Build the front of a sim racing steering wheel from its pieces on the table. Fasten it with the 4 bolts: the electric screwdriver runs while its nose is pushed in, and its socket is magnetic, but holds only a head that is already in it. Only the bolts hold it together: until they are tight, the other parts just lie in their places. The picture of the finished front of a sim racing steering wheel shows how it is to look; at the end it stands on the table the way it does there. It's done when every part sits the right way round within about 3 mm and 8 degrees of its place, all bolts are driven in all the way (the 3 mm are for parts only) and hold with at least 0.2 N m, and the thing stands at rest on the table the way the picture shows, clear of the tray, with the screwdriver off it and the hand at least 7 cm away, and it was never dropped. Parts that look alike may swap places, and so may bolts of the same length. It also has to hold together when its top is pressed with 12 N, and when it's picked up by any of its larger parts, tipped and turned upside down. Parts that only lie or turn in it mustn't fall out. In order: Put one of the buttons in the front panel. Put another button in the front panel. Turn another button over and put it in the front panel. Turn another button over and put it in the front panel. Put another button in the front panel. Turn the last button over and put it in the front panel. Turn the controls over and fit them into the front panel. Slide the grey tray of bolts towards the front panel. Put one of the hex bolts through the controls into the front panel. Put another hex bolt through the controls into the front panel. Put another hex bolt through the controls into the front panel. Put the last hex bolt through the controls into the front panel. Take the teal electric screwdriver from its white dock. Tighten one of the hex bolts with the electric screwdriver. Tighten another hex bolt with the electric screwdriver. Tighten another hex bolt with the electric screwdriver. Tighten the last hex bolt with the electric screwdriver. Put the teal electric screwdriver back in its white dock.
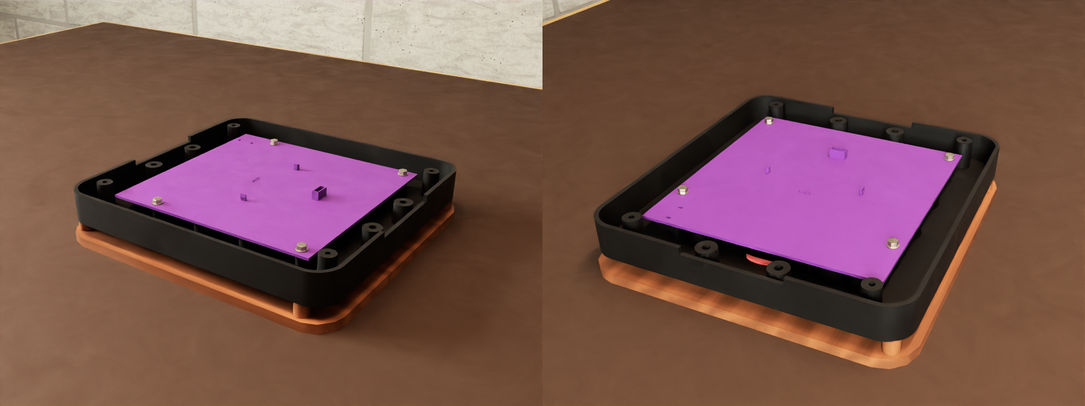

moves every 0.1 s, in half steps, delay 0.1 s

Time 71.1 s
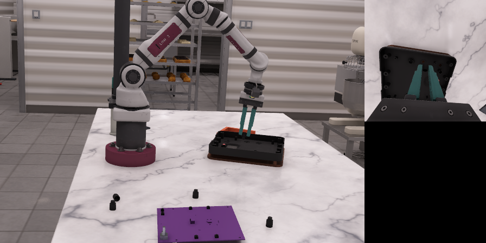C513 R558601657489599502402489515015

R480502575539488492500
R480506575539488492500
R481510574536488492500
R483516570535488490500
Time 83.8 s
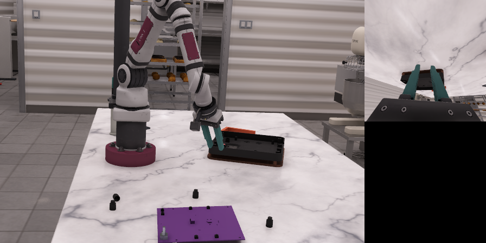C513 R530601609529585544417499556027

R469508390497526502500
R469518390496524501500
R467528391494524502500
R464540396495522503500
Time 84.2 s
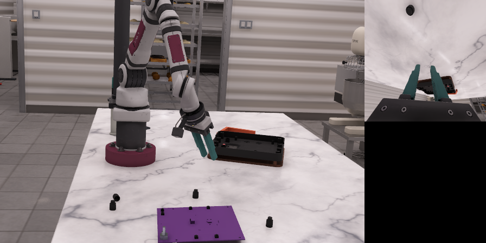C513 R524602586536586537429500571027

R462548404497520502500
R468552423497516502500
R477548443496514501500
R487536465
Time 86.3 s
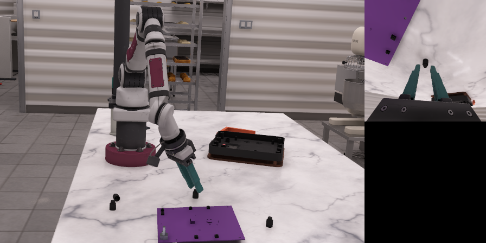C513 R515617562541587528443501582027

R499516498501500502500
R499520498
R499518498
R499514498
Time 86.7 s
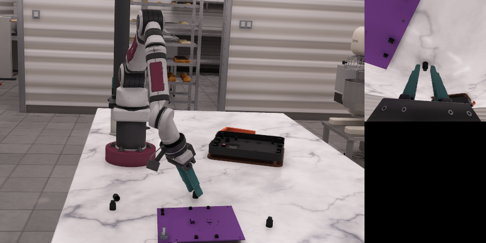C513 R514620562540587528443500582027

R500510500500500500483
R500506500
hold
hold
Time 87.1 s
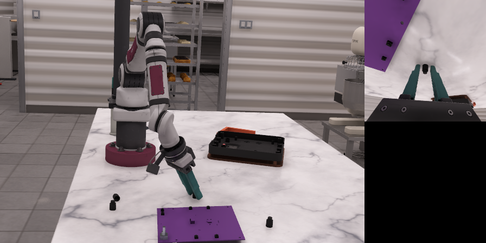C513 R514622562540587529442500582020

hold
hold
R500500500500500500494
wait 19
R500498500
R500488500
R501478502498500501500
R506476505495496506500
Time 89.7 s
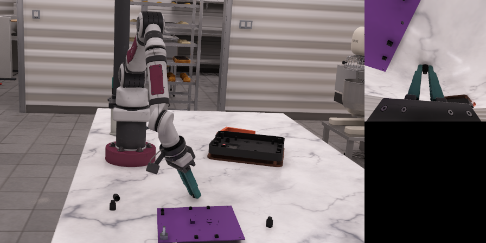C513 R514621562540587528443500582015

R515478511491490511500
R523478518488486518500
R525478522483484522500
R529480524478482525500
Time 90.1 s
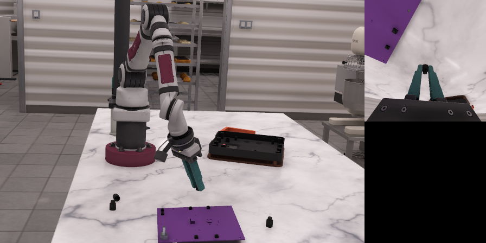C513 R517616564531592525438500578015

R533484526477482526500
R533490526477482523500
R532494524479482522500
R532498524476482522500
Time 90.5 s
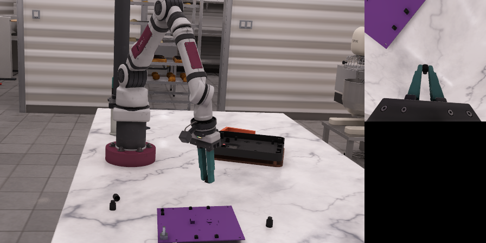C513 R523613569512599512428500570015

R532500524475482520500
R532500524474482518500
R532500524474482518500
R533500526474482518500
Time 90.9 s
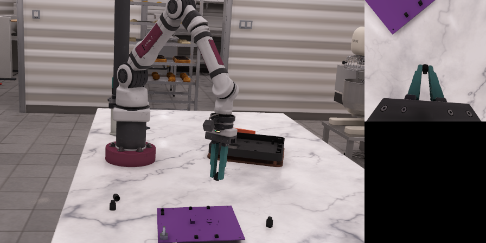C513 R530612574496600494420500560015

R533500526473482517500
R534498525472482515500
R536498526469480515500
R534500527469480515500
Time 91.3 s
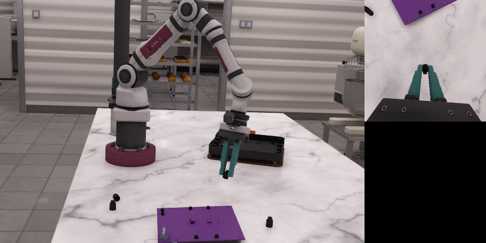C513 R537612579485595473413500548015

R536500526470482514500
R537500525472482512500
R538500527469482512500
R538500527468482510500
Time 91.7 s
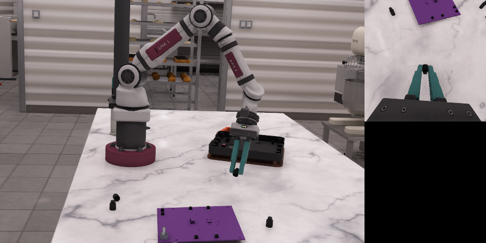C513 R545612584481585450407500536015

R538500530469482507500
R538502530469482507500
R540504528467480506500
R541510530467480506500
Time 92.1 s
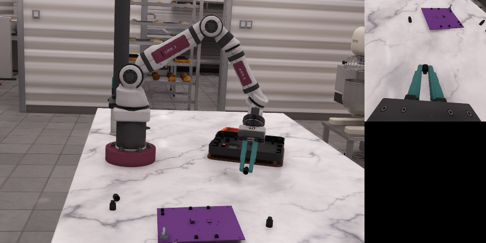C513 R553612590483570430403500524015

R539514531466480504500
R531518527472484502500
R523520518480488502500
R512518511488494501500
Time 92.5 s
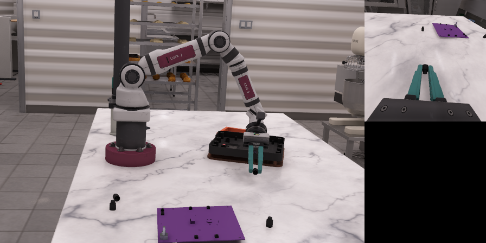C513 R561614597491551414401501511015

R505516507
R501510502
hold
hold
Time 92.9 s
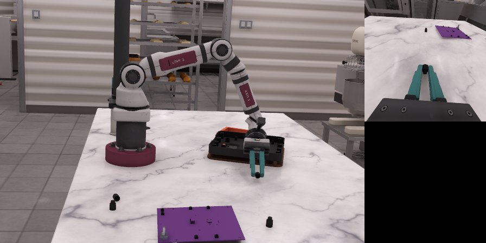C513 R563617598493546412400501508015

hold
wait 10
R500506500
R500514500
R500518500
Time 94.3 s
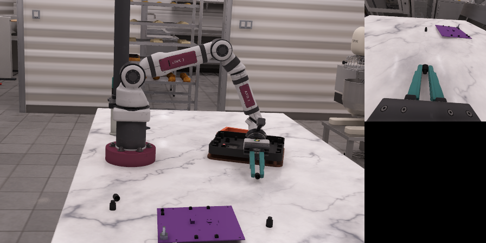C513 R563618598493546412400501508015

R500514500500498500515
R500508500500498500510
R500504500500500500500
hold
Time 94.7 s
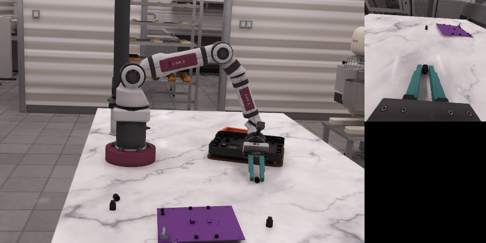C513 R563621598494546412400501507027

hold
hold
R500500500503500500500
R500500500510500500500
R500500500519500499500
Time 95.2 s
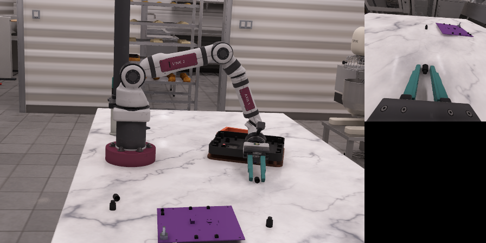C513 R563621598493548412400501508025

R502502499528500498500
R500502500535500497500
R499502498538500498500
R499500498539500497500
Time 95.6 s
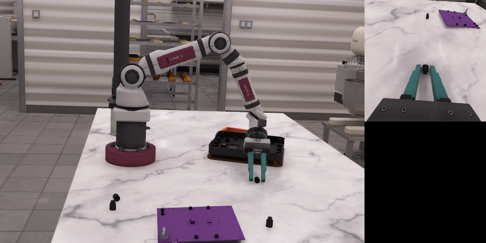C513 R563621598495565424400501508025

R500500500539500497500
R500500500539500497500
R500502500539500497500
R500502500538500498500
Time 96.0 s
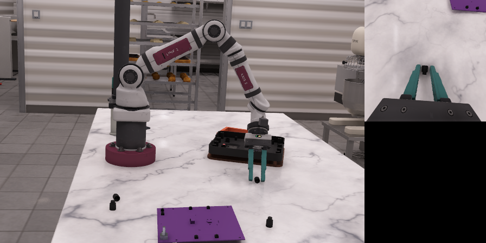C513 R563622598496583445400501508025

R500500500538500498500
R500500500536500499500
R500500500533500499500
R500500500532500497500
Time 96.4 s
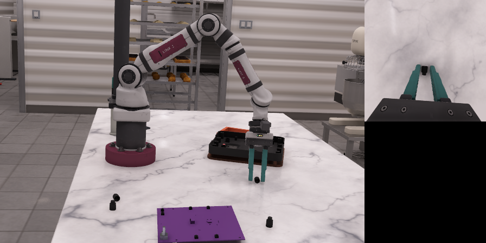C513 R562622598497595469400500508025

R502500499532500497500
R500502500530500498500
R500502500530500498500
R500500500532500497500
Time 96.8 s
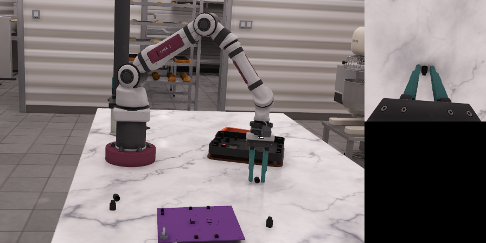C513 R562622598499600490400500508025

R500500500535500497500
R498502501537500496500
R500502500537500496500
R500500500537500496500
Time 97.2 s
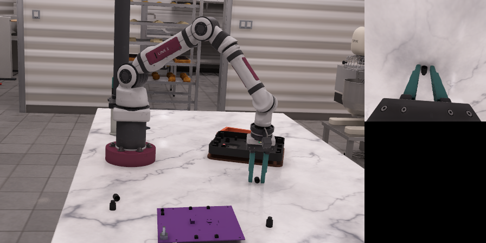C513 R562623598501599516400500508025

R500500500533500499500
R501500502528500498485
R501500502516500498500
hold
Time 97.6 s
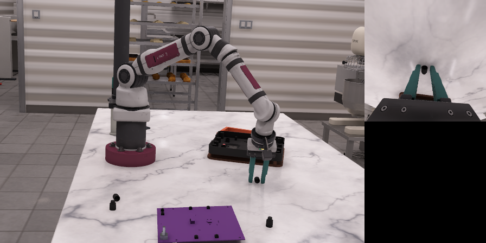C513 R562622598503593537400500508025

hold
hold
hold
R500500500500500500494
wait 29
R499496498
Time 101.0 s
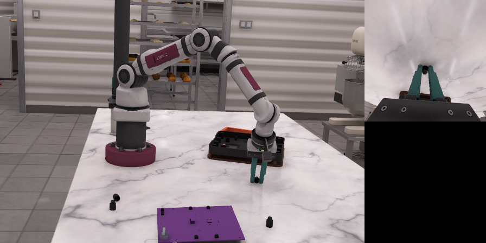C513 R562622598503593538400500508015

R497486500
R498472504497500502500
R501458512491498504500
R500444524483498507500
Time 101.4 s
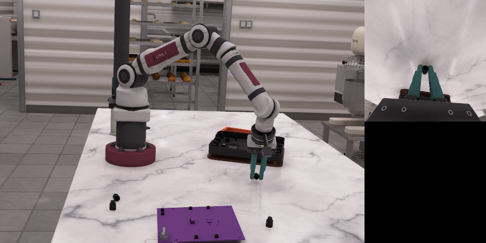C513 R562618598502593536400499508015

R496432537476498512500
R496430547470498514500
R497442551466498514500
R498462556465498513500
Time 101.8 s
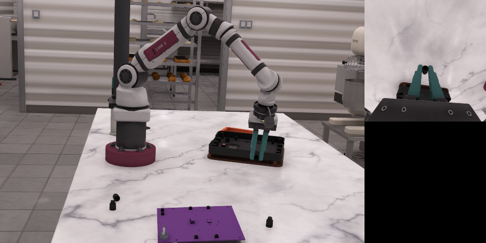C513 R562605606496598517400494507015

R496480557463498514500
R495492555462496512500
R495496552463496509500
R497498551463498509500
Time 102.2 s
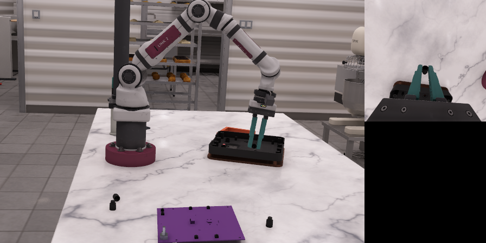C513 R561601617487599490401488508015

R497500551463500509500
R495502552461498508500
R494502551462498505500
R493500549462498505500
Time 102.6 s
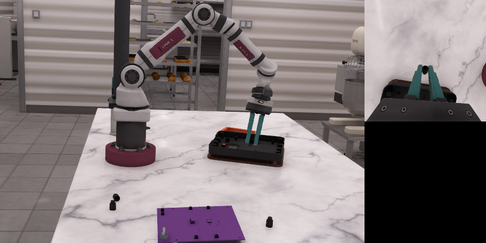C513 R561601628482591462402485511015

R495500548461498503500
R495500548461498503500
R497500548461498500500
R497504548461498500500
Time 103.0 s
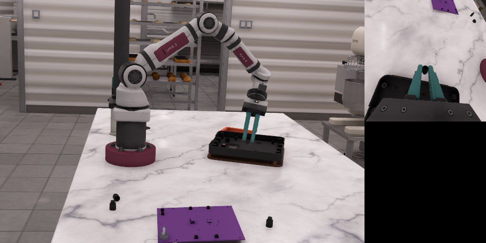C513 R560600639481576438402486514015

R497508548461498500500
R496516547460498499500
R495526545462498498500
R497536541463496496500
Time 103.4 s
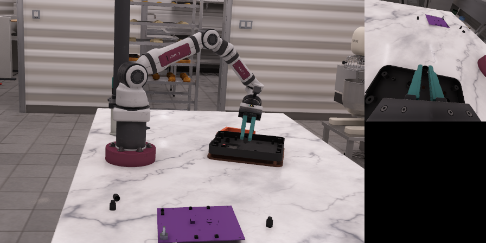C513 R559602649482555419402491516015

R498540536470496496500
R498538526479498498500
R499530513
R501520504497500500500
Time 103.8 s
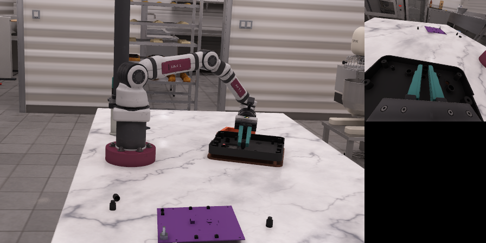C513 R559610656484539409401496516015

R501510502
hold
hold
hold
hold
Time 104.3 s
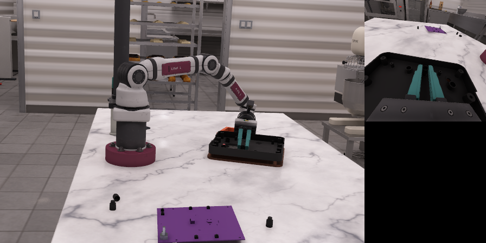C513 R559612656484539409401497516015

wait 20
R500502500502500499500
R499504498503500498500
R499506498504500495500
R500506500504500495500
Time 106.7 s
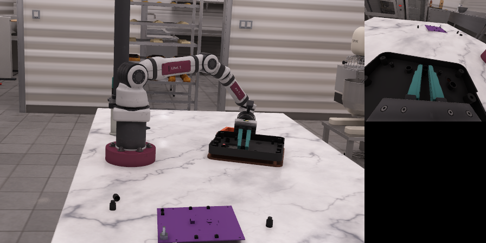C513 R559613656485540410401497516015

R500506500
R500506500502500499500
hold
R500504500
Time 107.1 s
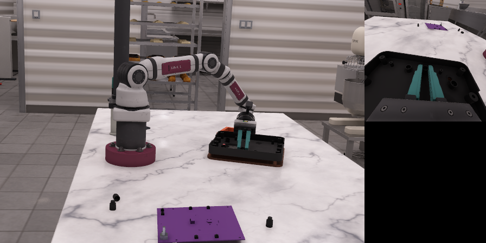C513 R559614656486542410401499515015

R500504500
R500506500
hold
R500504500
